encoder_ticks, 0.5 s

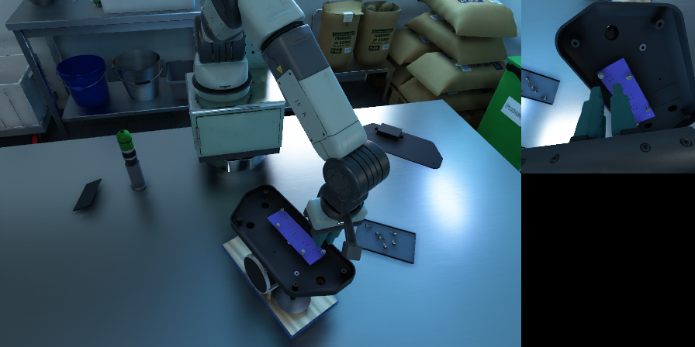R joints 0 50 22 86 -18 58 -157, 498 102 940, -19 -2 -98, 7 -100 1, 13. Camera 883 -113 1517, -70 16 -69, 20 98 2
2048,2619,2303,3025,1846,2712,267,13

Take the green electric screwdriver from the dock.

2141,2415,2302,3192,1947,2710,388,17
